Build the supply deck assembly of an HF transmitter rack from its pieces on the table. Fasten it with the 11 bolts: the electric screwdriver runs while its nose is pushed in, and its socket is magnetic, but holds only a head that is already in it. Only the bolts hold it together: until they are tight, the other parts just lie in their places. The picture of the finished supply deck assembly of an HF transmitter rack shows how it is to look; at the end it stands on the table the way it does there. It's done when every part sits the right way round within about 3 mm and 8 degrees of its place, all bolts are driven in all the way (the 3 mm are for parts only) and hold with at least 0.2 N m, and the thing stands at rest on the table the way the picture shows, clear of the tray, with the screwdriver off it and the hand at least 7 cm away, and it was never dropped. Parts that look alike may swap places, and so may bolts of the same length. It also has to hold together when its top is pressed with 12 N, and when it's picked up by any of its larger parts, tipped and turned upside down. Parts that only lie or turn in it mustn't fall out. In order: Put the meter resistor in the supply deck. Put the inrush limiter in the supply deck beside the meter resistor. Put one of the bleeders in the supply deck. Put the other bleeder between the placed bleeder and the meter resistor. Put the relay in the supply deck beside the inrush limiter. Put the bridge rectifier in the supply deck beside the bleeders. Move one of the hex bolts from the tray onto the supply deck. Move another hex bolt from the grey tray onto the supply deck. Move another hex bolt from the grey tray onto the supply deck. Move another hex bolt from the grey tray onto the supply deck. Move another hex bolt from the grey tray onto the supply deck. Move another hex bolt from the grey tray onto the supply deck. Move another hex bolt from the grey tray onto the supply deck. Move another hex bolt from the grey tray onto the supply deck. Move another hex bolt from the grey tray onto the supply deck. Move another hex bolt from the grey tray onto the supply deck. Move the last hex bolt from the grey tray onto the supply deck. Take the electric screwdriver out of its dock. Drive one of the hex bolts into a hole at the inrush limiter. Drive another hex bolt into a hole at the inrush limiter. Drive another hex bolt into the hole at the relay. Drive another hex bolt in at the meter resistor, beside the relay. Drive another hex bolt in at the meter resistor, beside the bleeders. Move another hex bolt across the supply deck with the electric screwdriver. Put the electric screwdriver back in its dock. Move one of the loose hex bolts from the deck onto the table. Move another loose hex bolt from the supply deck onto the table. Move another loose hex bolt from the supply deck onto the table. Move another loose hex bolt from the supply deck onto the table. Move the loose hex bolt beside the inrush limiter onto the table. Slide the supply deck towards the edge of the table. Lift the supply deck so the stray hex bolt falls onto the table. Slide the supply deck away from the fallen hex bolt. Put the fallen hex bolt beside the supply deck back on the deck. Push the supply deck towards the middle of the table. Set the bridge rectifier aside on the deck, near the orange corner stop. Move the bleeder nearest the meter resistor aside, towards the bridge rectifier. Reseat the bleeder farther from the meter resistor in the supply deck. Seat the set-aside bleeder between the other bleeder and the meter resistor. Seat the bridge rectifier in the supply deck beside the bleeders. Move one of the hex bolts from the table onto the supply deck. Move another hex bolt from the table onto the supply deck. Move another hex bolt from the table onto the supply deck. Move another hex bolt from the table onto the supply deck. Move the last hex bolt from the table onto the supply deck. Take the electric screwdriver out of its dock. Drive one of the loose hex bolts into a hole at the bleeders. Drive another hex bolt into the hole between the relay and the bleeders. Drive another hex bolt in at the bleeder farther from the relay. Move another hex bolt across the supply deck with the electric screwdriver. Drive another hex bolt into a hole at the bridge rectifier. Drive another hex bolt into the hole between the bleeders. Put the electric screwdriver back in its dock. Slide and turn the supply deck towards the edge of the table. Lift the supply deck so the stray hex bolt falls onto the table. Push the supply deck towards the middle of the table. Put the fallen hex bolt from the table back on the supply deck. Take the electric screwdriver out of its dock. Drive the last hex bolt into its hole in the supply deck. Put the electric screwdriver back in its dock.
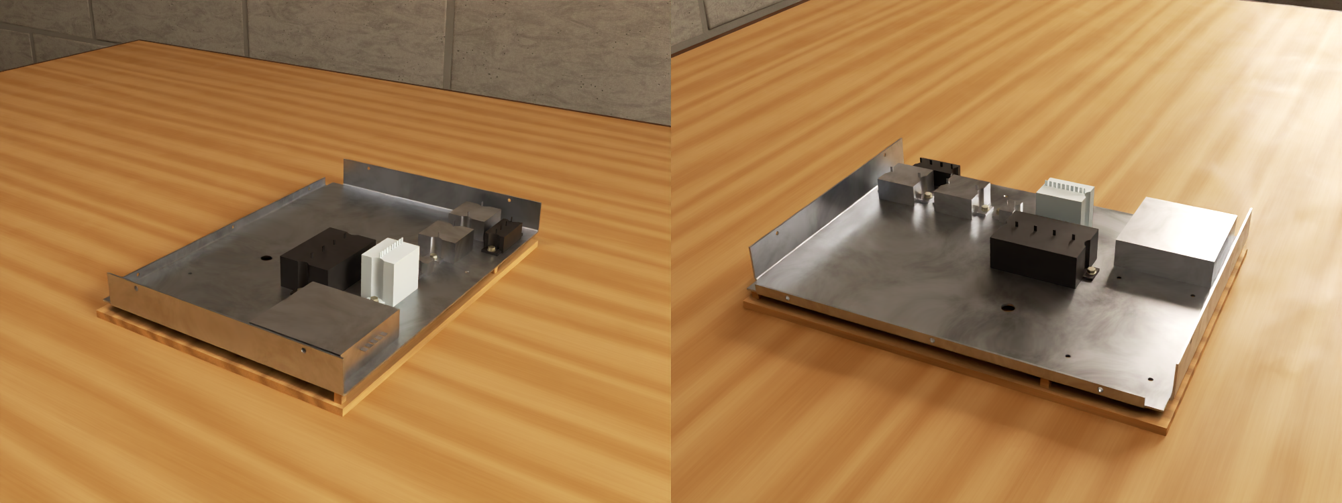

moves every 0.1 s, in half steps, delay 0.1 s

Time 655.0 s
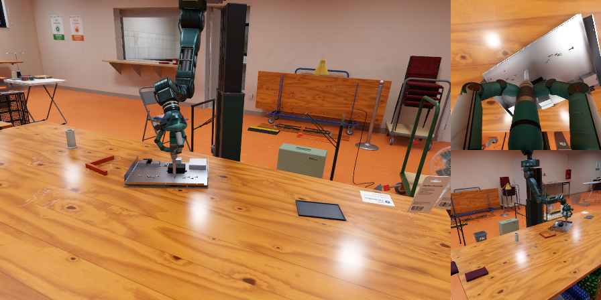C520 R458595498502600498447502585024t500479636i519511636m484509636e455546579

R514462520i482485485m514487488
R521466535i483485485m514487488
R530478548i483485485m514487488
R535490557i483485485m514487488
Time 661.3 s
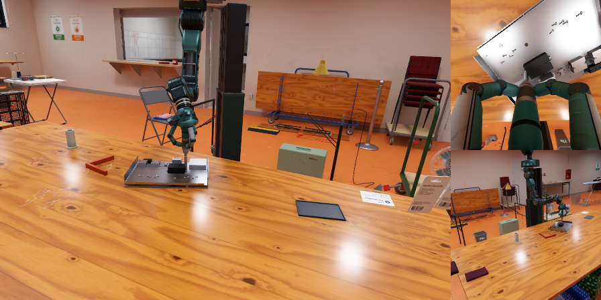C520 R466595514502600499447502585024t500479636i519511636m484509636e459553594

R503498503i483483484m513487489
R498500504i483483484m513487489
R496500501i483483484m513487489
R497500497i483483484m513487489
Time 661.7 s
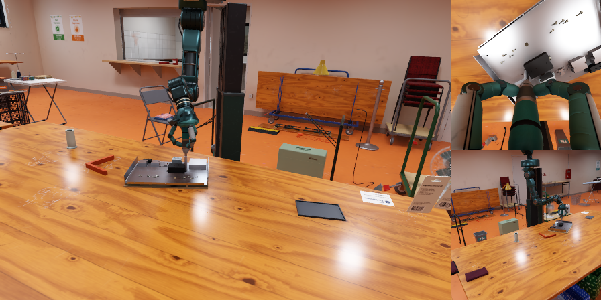C520 R467595515502600499447502585024t500479636i519511636m484509636e459553595

R499502496t500515488i483483484m512487489
R502504499t500516488i483483484m512487489
R500504500i483483484m512487489
R500506500i483483484m512487489
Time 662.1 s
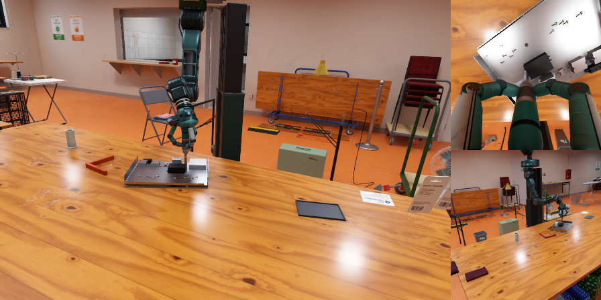C520 R467596514502600499447502585024t500479636i519511636m484509636e459553594

R498508501i483483484m512487489
R498510501t500515488i483483484m512487489
Ri483483484m512487489
R498508501i483483484m512487489
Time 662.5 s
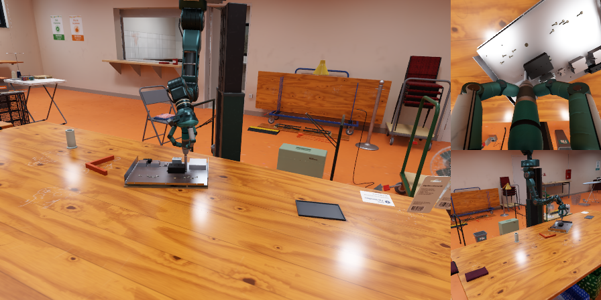C520 R466596515502600499447502585024t500479636i519511636m484509636e459553594

Ri483483484m512487489
R500508500i483483484m512487489
Ri483483484m512487489
Rt500515489i483483484m512487489
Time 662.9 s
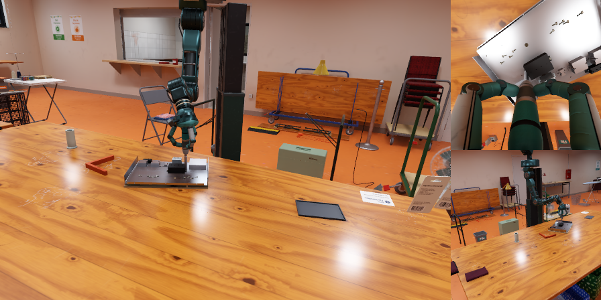C520 R467596514502600498447502585024t500479636i519511636m484509636e459553595

R501506502i483483484m512487489
Ri483483484m512487489
R501508504t500516488i483483484m512487489
R499508506i483483484m512487489
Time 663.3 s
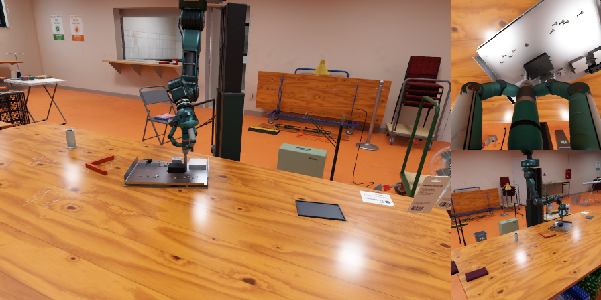C520 R467596514501600498447502585024t500479636i519511636m484509636e459553595

Rt500515489i483483484m512487489
R498508501i483483484m512487489
Ri483483484m512487489
Ri484483484m512487490
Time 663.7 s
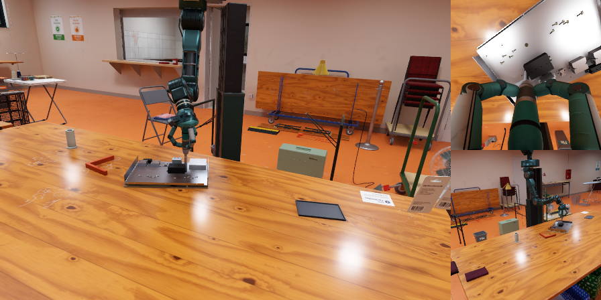C520 R467596515501600498447502585024t500479636i519511636m484509636e459553595

Ri484483484m512487489
Ri484483484m512487490
Ri484483484m512487490
Ri484483484m512486490
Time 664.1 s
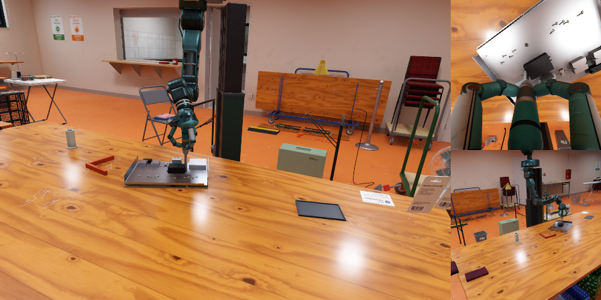C520 R467596515501600498447502585024t500479636i519511636m484509636e459553595

Ri484483484m512486490
R498502501i484483484m512486490
R498500501i484483484m512486490
R498500501i484483484m512486490
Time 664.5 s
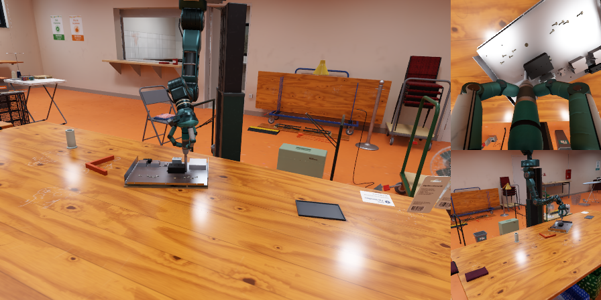C520 R466596515502600498447502585024t500479636i519511636m484509636e459553595

Rt500516488i484483484m512486489
Ri484483484m512486489
Rt500515489i484483484m512486490
Ri484483484m512486489
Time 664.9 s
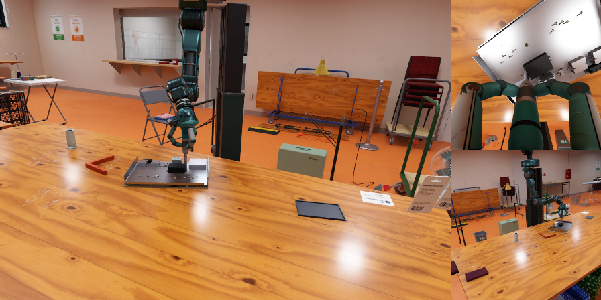C520 R466596515502600498447502585024t500479636i519511636m484509636e459553595

Ri484483484m512486490
R499502498i484483484m512486490
Ri484483484m512486490
Ri484483484m512486490
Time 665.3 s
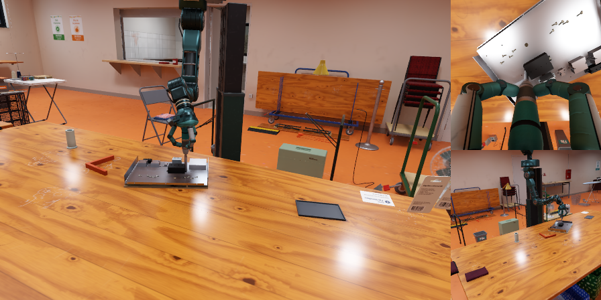C520 R466596515502600499447502585024t500479636i519511636m484509636e459553595

R500504500i484483484m512486490
R498506501i484483484m512486490
R497508503i484483484m512486490
R497508503i484483484m512486490
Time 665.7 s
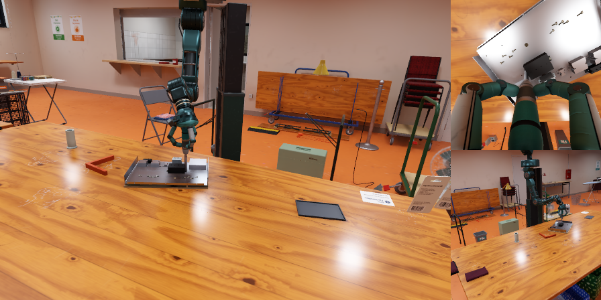C520 R466596515502600498447502585024t500479636i519511636m484509636e459553595

Ri484483484m512486490
R497506500i484483484m512486490
R499506498i484483484m512486490
R500508497i484483484m512486490
